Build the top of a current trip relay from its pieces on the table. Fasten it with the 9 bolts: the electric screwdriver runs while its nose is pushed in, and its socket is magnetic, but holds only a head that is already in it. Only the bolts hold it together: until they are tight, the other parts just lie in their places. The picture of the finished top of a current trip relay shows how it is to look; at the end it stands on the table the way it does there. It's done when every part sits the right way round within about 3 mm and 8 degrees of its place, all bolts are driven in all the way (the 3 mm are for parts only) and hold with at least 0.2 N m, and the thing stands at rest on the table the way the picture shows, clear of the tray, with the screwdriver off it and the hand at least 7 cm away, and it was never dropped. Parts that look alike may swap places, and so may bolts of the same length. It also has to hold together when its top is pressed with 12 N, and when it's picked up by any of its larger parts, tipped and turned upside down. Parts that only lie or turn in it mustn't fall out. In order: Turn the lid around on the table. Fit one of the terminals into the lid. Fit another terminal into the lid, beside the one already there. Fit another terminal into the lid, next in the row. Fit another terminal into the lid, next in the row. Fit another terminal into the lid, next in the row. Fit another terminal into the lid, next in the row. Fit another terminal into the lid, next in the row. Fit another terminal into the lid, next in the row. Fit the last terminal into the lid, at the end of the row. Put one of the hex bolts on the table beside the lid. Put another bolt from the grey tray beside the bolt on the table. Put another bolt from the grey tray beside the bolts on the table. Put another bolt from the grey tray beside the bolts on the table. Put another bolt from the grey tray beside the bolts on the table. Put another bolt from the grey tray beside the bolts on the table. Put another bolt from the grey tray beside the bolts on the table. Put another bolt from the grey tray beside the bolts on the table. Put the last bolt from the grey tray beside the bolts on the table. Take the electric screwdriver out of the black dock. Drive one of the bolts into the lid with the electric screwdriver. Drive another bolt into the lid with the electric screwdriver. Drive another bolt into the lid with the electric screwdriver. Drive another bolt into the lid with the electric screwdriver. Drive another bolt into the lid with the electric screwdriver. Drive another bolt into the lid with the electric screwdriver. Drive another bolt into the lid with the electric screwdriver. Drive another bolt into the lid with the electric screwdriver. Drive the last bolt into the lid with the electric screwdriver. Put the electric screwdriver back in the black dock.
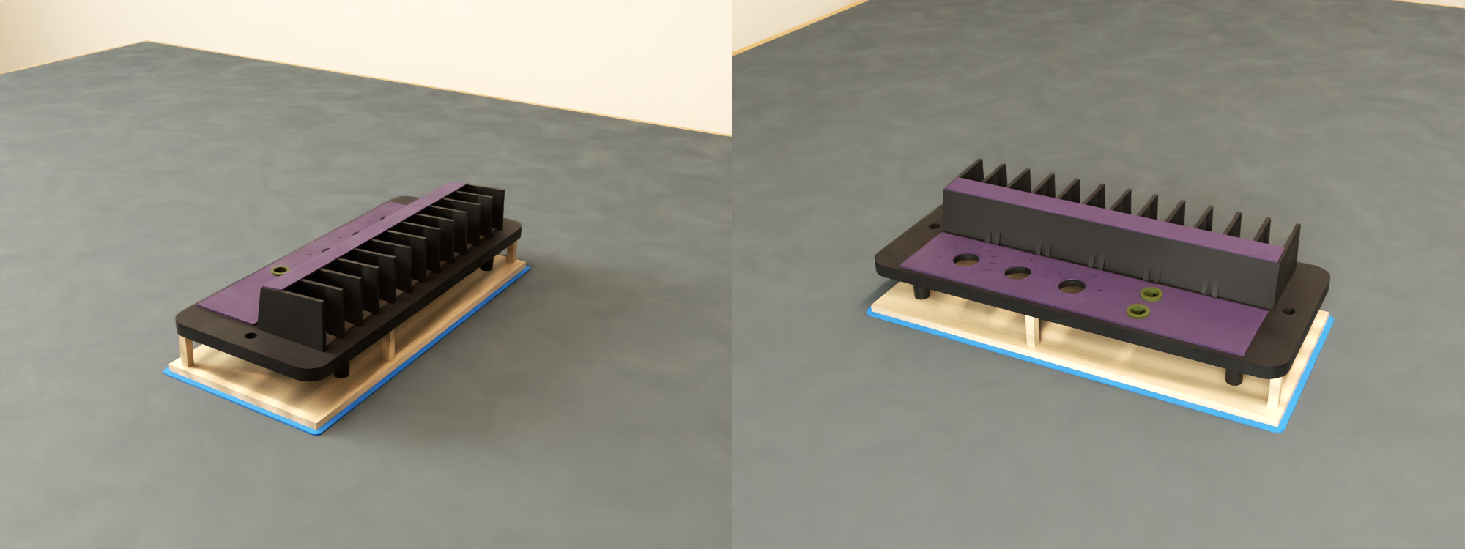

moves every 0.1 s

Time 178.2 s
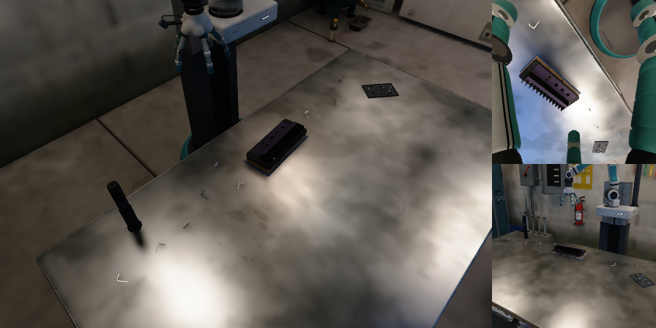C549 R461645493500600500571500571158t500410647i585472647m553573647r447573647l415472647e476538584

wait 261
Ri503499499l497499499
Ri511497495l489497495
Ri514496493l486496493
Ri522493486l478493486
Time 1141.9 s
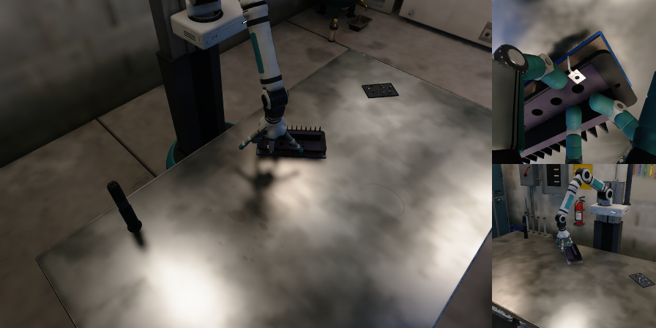C549 R523726471500599514507486599033t500475633i613464629m515520633r485520632l387464629e493582516

R496512500500495500500t500508495m496493496r505494496l506502506
R497512501500496500500t500506497i494502505l506502505
R498510501499497500500t500496503i500500501m501502502r498502502l500500501
R499507501i506498495l495498495
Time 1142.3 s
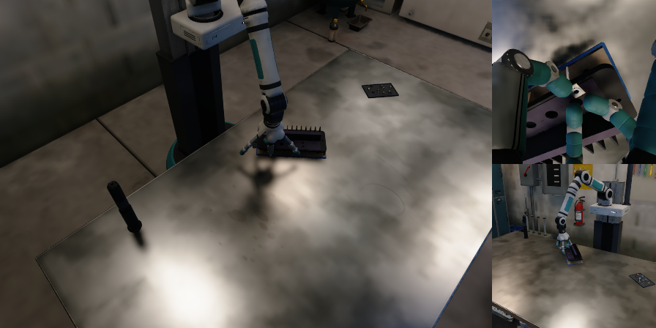C549 R521731470499599513500487599020t500482629i607465635m511514629r490515629l394465635e494586514

R499505502
R500503501t500498502
Rm501501501
Rt500502500m499499501r500499501
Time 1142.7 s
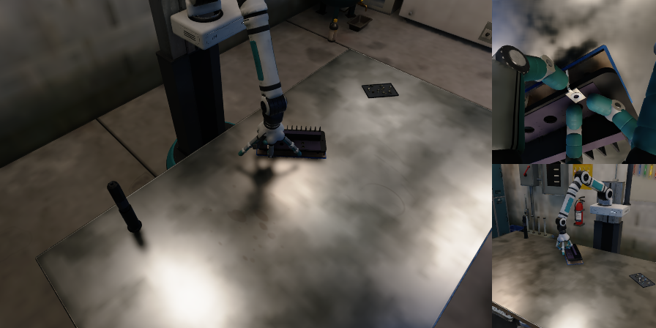C549 R521733471499599513499487599029t500477633i612464630m513518631r487518631l388463629e494587514

Rt500506500m498498502r501498502
hold
Rt500505500m498497501r502497501
Rt500504500m497497501r502497501
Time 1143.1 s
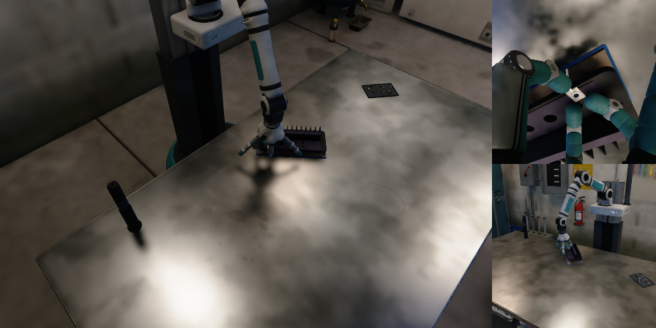C549 R521732471499599513499487599021t500482633i613463629m511515632r489516632l387463629e494587514

Rm497497501r502497501
Rt500500499m500501501r499501501
Rt500503497i498501502m499498499r500499499l502501502
Ri496501504l503501503
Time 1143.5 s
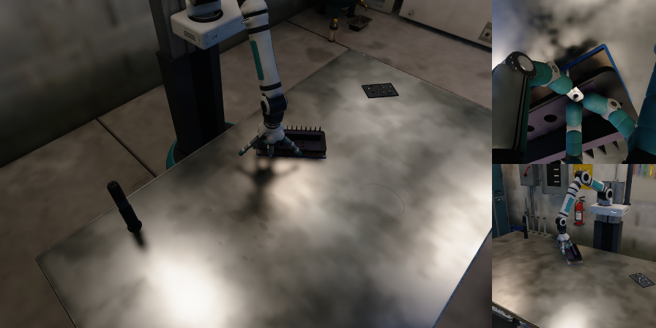C549 R521732471499599513500487599018t500483633i613463629m510514632r490514632l387463629e494587514

Rt500504498i495502504r501498499l504501503
Ri496501504l504502504
Rl504502504
R499501500501500500500i496501503l503501503
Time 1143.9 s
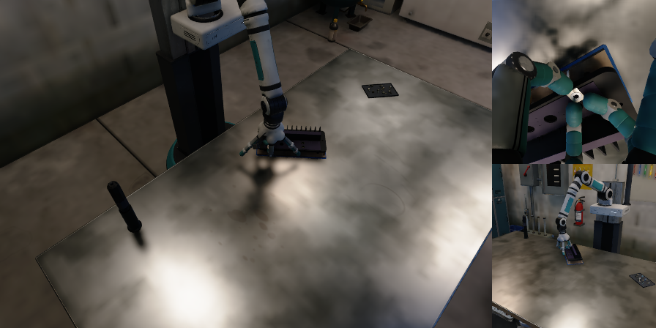C549 R521732471499599513500487599018t500484632i608465634m510514631r490514631l392465633e494587514

R499502500503500500500i498501502l505502504
R500502501505500500500l504501503
R500502501506500499500i499500501m499497499
R499502501505500499500i501500499
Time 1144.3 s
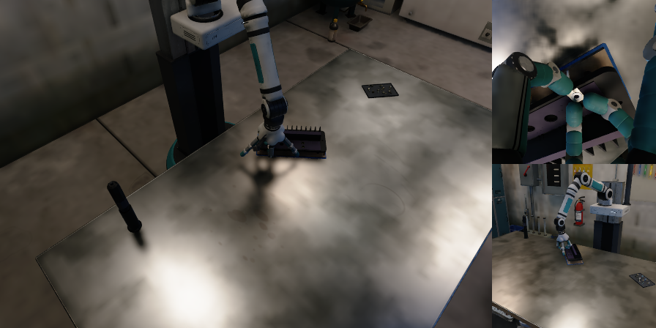C549 R522732471499598518499482598018t500484632i606466635m511515632r490515631l396466636e494589512

R499502501503500500500
hold
R499501501
Rt500502499
R499500501
R499499501r502498499
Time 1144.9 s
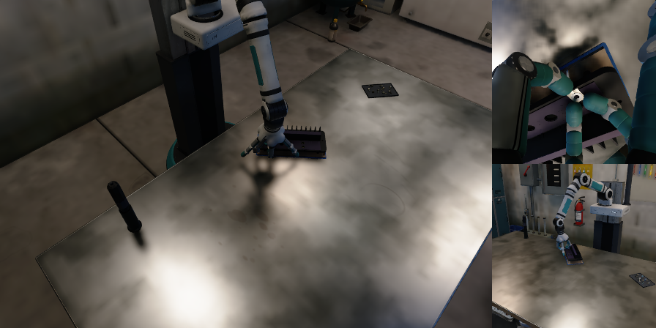C549 R522732471499598522499478598018t500485632i604467637m511515632r490515631l397466637e494590512

hold
hold
R499499501m498497498
hold
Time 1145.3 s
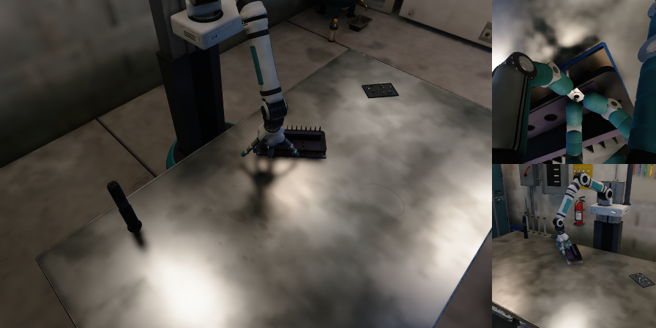C549 R521732471499598522499478598018t500484632i604467637m511514632r490514632l397466637e494590512

hold
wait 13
Rt500502499
hold
hold
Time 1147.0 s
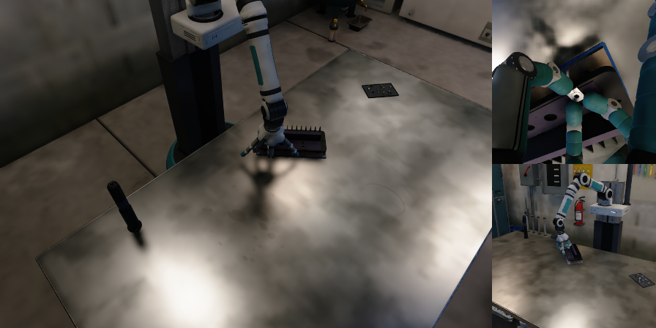C549 R521732471499598522499478598018t500484632i604467637m511514632r490514632l397466637e494590512

hold
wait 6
Rr502499498
hold
hold
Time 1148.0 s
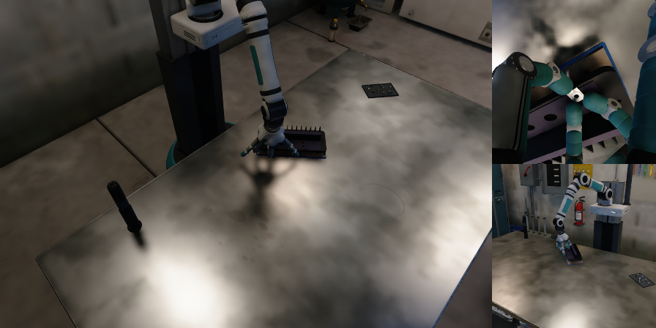C549 R521732471499598522499478598018t500484633i604467637m511514632r490514631l397466637e494590512

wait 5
Rm497497498
hold
hold
hold
hold
R499498500
R499496500
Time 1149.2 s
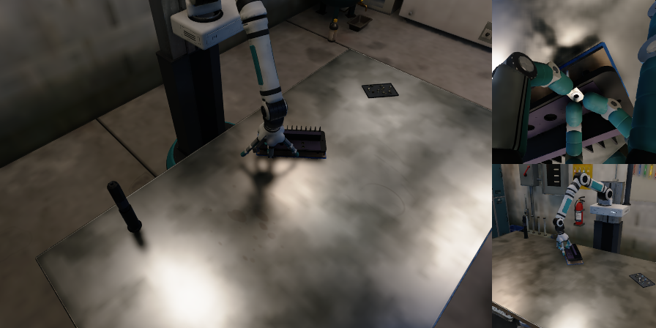C549 R521732471499598522499478598018t500484633i604467637m511514632r490514631l397466637e494590512

R499491499t500502499
R499485498r503499499
R500477500
R500473504499501500500
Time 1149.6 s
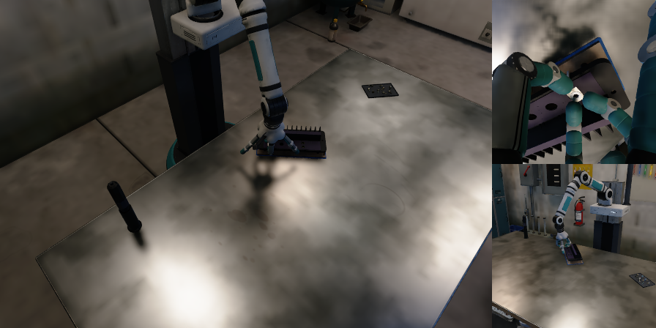C549 R521726470499598522499478598018t500484633i604467637m511514632r490514632l397466637e493586514

R501472510493501500500
R502475515486502501500
R504478522483502501500
R505483528484502501500
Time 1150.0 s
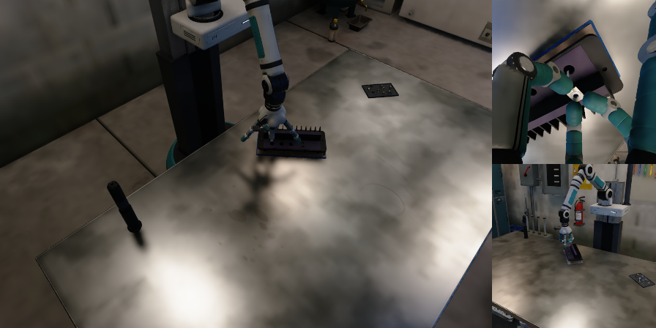C549 R522717474499600508502492600017t500484633i604467637m511514632r490514632l397466637e492571524

R505490530485502501500
R504495529486502502500
R503499526488502501500
R502501520491501500500
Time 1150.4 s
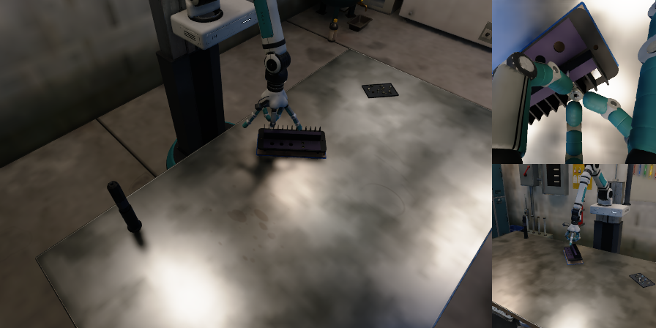C549 R524713487497599484505516599017t500484633i604467637m511514632r490514632l397466637e495562535

R500503516493501500500
R500504514493501500500
R500506515493501500500
R500509514493501501500
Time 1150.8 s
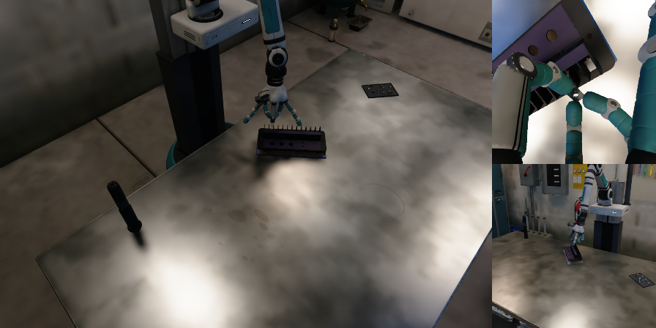C549 R524715493497597474506526596017t500484633i604467637m511514632r490514632l397466637e498562539

R500512513494501501500
R501514508
R499514503499501499500
R499510499
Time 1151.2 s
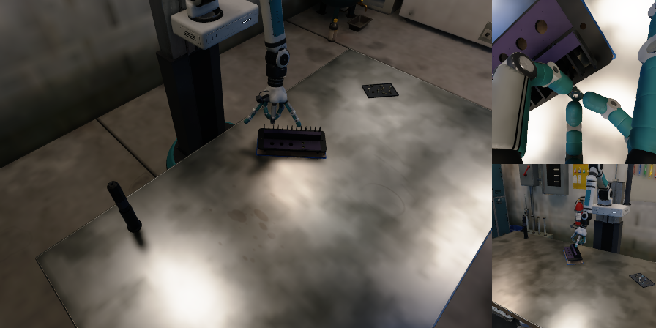C549 R525721497496595469507531595017t500484633i604467637m511514632r490514632l397466637e503565539

R499505498
R499502499
hold
hold
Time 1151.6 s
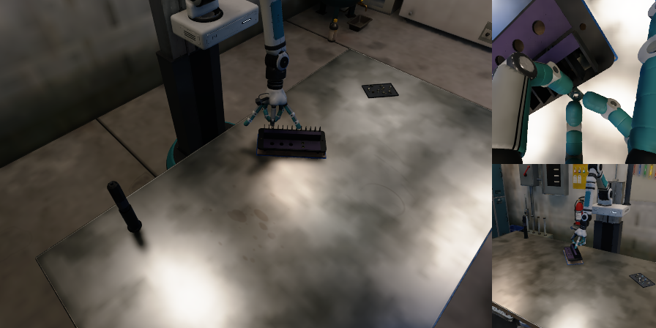C549 R525723496497595469507531595017t500484633i604467637m511514632r490514632l397466637e504567538

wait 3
Rr503498498
hold
Rt500503499
hold
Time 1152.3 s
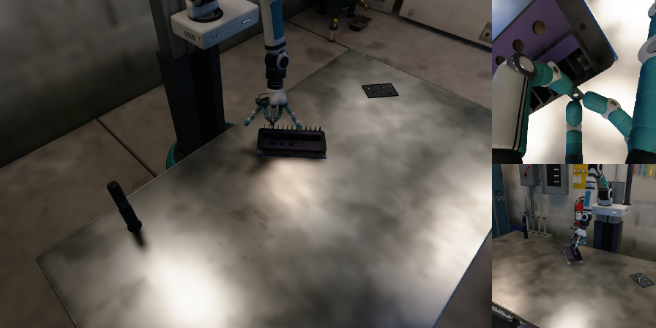C549 R525723496497595469507531595017t500484633i604467637m511513632r490514632l397466637e504567538

Rm496498498
Rt500503498
hold
Rl501500500
Rl501500501
hold
Ri503499498l501500501
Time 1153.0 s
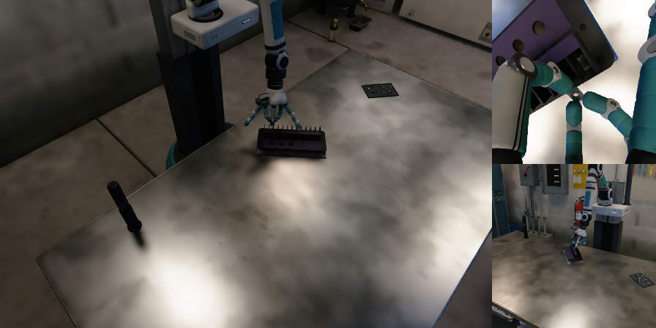C549 R525723496497595469507531595017t500484634i604467637m510514632r490514632l397466637e504567538

Rl501500500
Rl500500499
Rl500501500
Rl500501500
